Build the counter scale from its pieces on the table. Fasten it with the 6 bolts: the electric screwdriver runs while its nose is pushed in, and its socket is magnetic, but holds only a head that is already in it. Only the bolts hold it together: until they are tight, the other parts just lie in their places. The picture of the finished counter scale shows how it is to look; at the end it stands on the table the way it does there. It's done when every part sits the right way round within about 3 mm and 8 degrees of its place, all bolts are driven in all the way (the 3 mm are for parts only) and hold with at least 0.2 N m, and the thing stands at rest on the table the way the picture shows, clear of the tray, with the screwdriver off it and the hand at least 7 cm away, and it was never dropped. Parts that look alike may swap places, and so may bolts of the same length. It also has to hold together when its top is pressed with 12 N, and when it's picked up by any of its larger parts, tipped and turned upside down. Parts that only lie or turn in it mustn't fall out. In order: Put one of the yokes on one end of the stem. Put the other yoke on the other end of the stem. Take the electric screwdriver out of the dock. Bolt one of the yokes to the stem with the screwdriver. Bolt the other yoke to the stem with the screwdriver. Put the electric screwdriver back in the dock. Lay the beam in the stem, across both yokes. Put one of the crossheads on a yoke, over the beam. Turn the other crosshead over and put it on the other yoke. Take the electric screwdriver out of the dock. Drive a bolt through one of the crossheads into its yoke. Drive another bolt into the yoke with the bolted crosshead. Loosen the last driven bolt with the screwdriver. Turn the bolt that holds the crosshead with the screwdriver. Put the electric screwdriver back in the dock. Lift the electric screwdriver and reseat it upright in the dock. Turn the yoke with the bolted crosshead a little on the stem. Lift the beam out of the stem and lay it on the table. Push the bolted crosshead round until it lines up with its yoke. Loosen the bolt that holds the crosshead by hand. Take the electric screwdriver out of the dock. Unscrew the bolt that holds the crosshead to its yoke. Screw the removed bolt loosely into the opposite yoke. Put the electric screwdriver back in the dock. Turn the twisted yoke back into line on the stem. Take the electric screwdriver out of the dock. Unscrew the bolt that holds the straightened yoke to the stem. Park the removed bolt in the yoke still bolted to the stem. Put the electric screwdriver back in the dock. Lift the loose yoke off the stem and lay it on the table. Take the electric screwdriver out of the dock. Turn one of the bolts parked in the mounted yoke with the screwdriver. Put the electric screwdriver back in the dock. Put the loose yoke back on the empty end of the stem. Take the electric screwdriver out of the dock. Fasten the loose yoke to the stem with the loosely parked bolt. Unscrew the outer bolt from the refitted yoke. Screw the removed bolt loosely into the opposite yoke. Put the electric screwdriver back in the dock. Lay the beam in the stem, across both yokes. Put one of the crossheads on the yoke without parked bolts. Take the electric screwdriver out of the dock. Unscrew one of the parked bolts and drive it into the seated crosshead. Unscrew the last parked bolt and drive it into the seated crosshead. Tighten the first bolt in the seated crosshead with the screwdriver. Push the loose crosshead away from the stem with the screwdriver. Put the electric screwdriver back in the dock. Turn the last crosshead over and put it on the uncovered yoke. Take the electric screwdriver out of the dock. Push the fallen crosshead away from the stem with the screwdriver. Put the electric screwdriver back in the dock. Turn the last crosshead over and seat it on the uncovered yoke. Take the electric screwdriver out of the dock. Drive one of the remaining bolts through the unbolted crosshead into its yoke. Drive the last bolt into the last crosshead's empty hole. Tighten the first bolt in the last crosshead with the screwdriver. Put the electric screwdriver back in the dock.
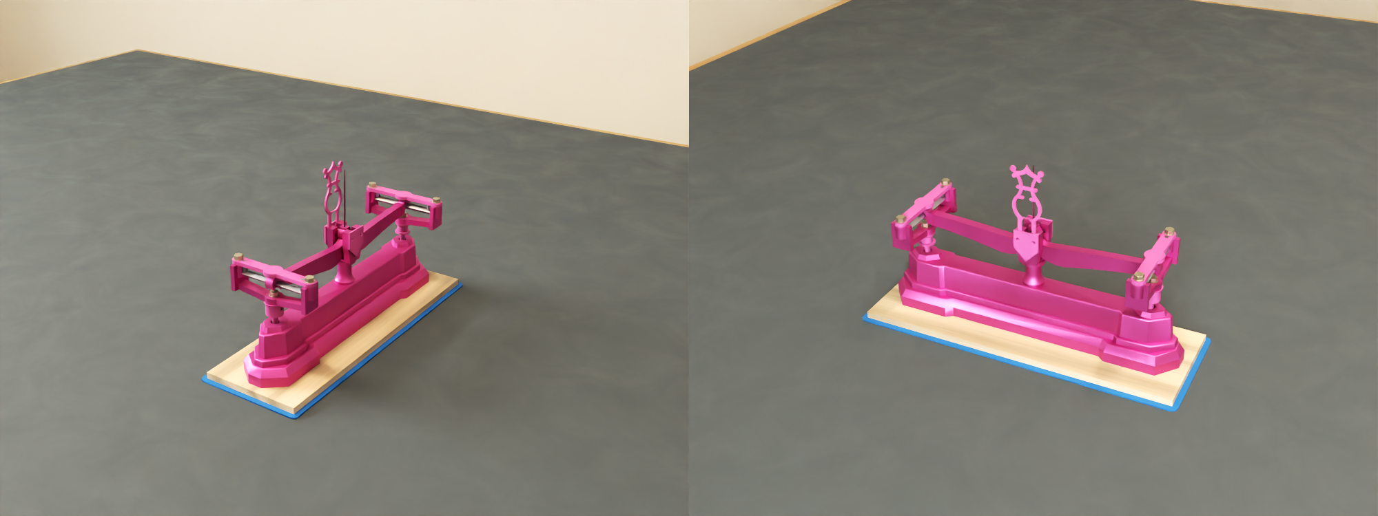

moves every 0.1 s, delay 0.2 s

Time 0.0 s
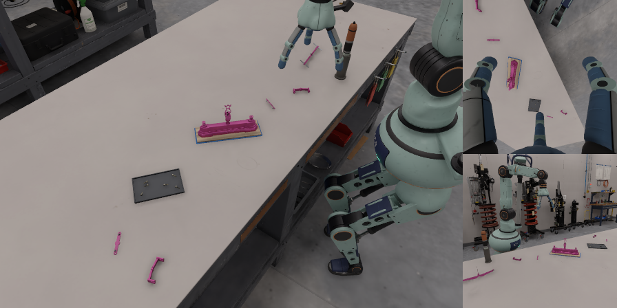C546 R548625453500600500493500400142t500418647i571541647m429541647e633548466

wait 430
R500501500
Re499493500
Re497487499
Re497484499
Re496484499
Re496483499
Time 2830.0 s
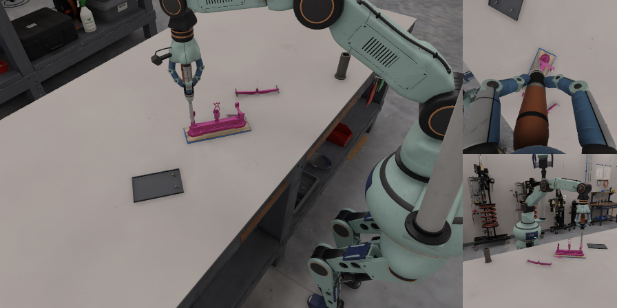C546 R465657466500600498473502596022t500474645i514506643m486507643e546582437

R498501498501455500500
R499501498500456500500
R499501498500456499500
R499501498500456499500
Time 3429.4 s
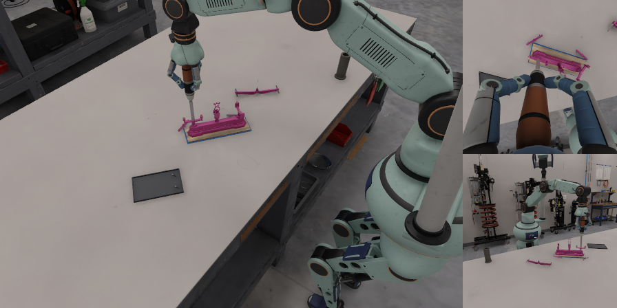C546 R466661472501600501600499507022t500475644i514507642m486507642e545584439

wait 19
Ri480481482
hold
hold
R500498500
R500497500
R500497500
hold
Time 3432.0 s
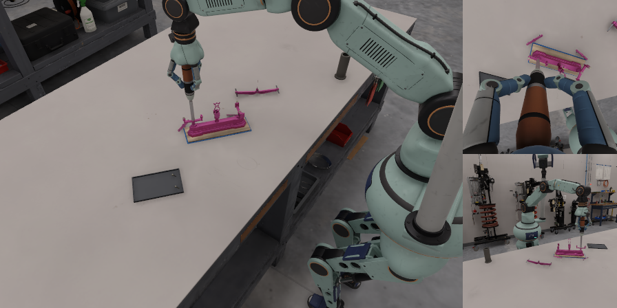C546 R466661472501600501600499507022t500475644i514507642m486507642e545584439

R500500500m519485485
R500502501
R500503501
R500502500
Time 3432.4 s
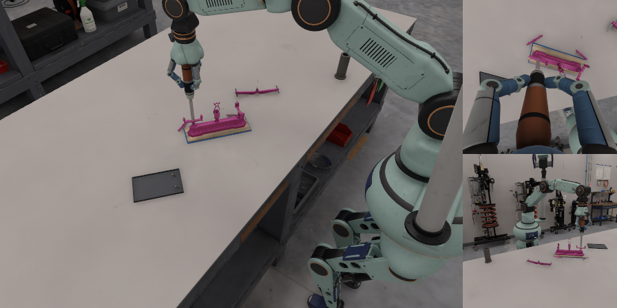C546 R466661472501600501600499507022t500475644i514507642m486507642e545584439

R500499500
R500499500
hold
hold
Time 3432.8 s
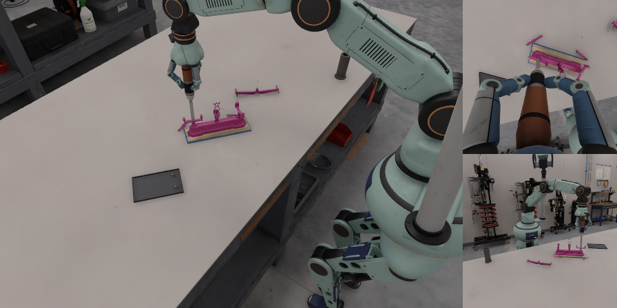C546 R466661472501600501600499507022t500475644i514507642m486507642e545584439

hold
hold
hold
hold
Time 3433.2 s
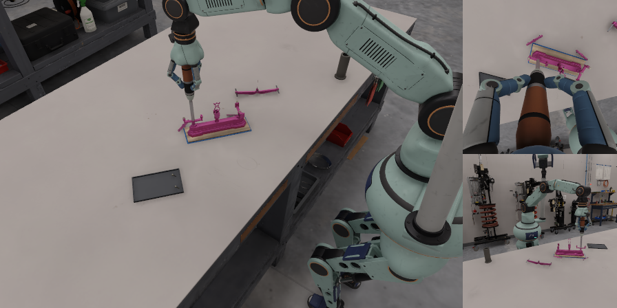C546 R466661472501600501600499507022t500475644i514507642m486507642e545584439

hold
hold
hold
hold
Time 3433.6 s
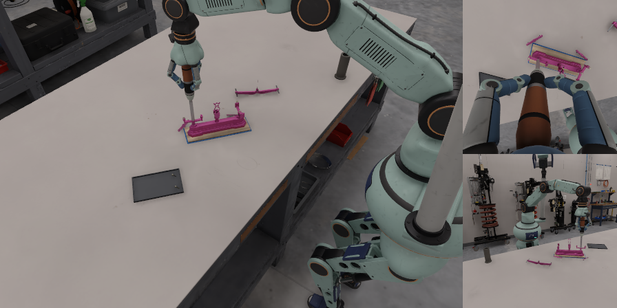C546 R466661472501600501600499507022t500475644i514507642m486507642e545584439

hold
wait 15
R500500500500494500500
R500500501500485500500
R500500501501472500500t501529484
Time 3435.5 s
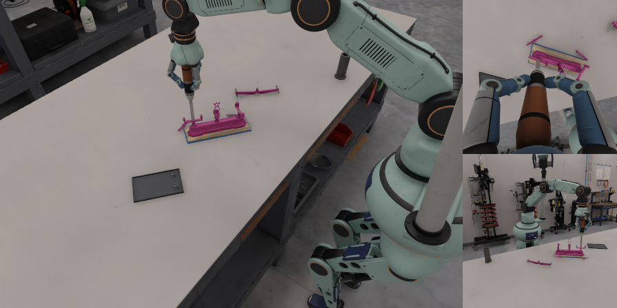C546 R466661472501600501600499508022t500475644i514507642m486507642e545584439

R499500501500462500500t501529484
R499500501500457500500t501529484
R499500502500456500500t501529484
R499500502500456500500t501529484
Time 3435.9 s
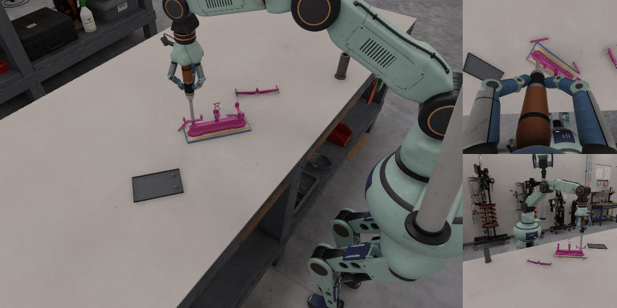C546 R466661472500600501590499545022t500475644i514507642m486507642e545585440

R499500501500456500500t501529484
R499500501500456500500t501529484
R498500500500456500500t501529484i479481482
R498500500500456500500t501529484
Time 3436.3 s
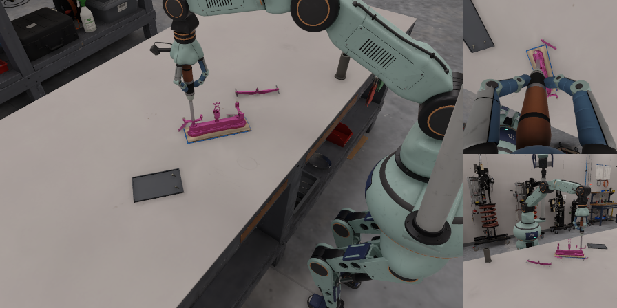C546 R465661473500600501534499594022t500475644i514507642m486508642e545585440

R498499500500456500500t501529484
R498499500500455500500t501529484
R499500499500456500500t501529484
R499500499500456500500t501529484
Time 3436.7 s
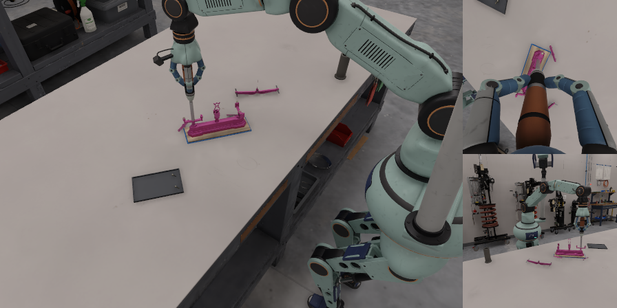C546 R464661473499600500467499594022t500475644i514507642m486507642e545586440

R498499499500455500500t501529484m518484486
R499499499499456500500t501529484
R499499498500456500500
R500499498500456500500t501529484
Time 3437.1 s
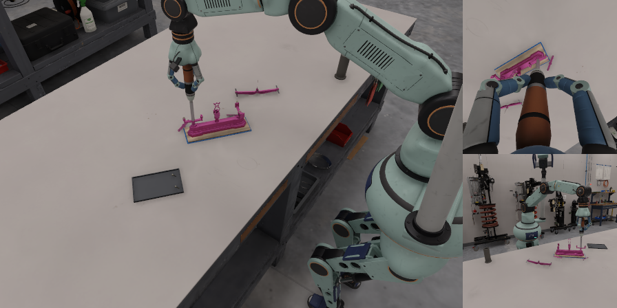C546 R463662473499600499415500553022t500475644i514507642m486507642e544587440

R500499498500456500500t501528484
R500499498500456500500t501529484
R500499498500456500500t501529484
R500499498500455500500t501529484
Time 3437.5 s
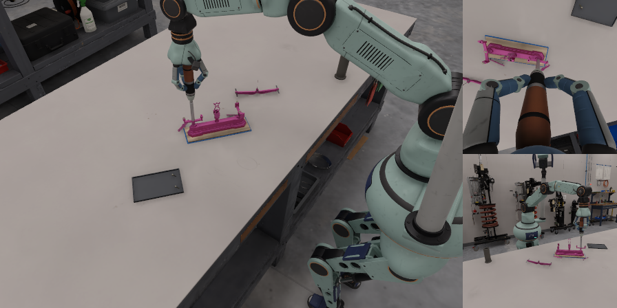C546 R463662472499600499400499497022t500475644i514507642m486507642e544588440

R501499499500455500500
R502499499501456500500t501528484
R502499498501456500500t501529484
R502499498500456500500t501529484
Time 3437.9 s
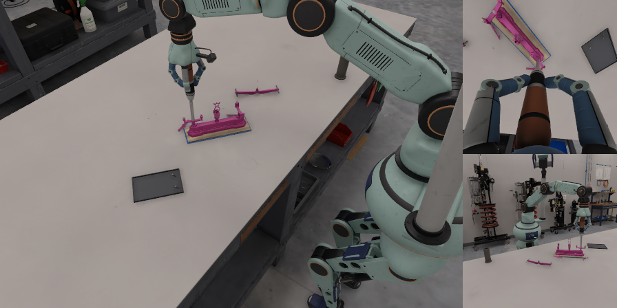C546 R464662471500600498430499428022t500475644i514507642m486507642e544587440

R502499499500456499500t501529484
R502499500501456500500
R502499500501456500500t501529484
R503499500500465500500t501529484
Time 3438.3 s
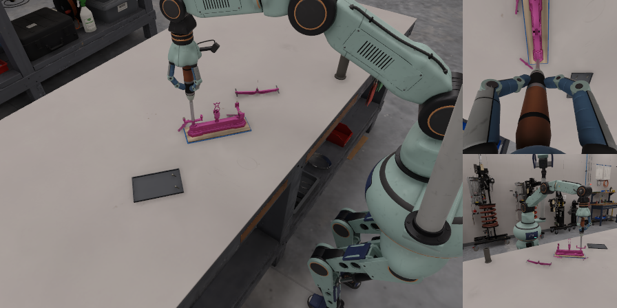C546 R464662471501600499491499400022t500475644i514507642m486507642e544586439

R502499500500474500500
R501499500501486500500t501529484
R500499500501495500500t501529484
Rt501529484
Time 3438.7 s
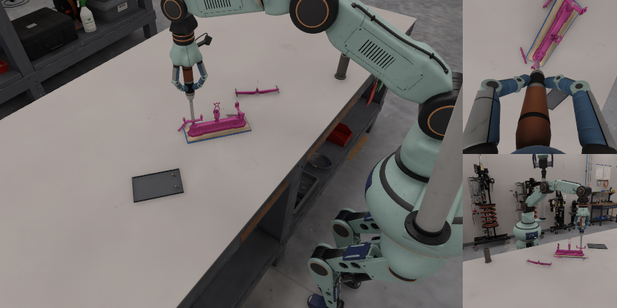C546 R465662471501600500538499408022t500475644i514507642m486507642e545585439

Rt501529484
hold
Rt501529484
hold
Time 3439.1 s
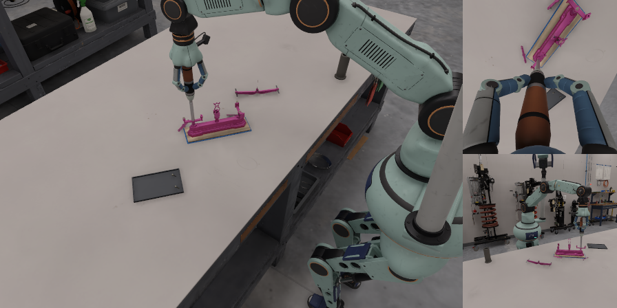C546 R465662471501600500540500408022t500475644i514507642m486507642e545585439

hold
hold
hold
hold
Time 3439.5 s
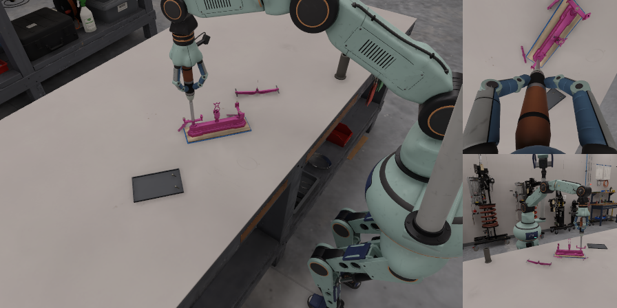C546 R465662471501600500540500408022t500475644i514507642m486507642e545585439

hold
hold
hold
hold
